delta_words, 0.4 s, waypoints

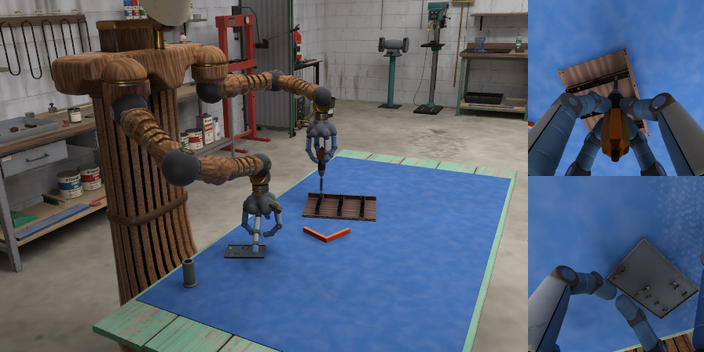R -32 816 1637, 0 100 0, -99 0 16, 6, tips 0 -13 163, 146 0 158, 0 13 163, -144 0 159. L 235 657 2065, 1 100 -2, -25 2 97, 24, tips 0 21 179, 22 0 178, 0 -23 179, -22 0 178. Base. Camera 866, -1 33 94, 100 3 0

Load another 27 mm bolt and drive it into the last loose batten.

R right 0 open 1t500501500i499500500m500500500r498500498 L left 1 down 1 away 1 tipaway 0 close 15t503474484i468500480m500538474r529500482 B500500500
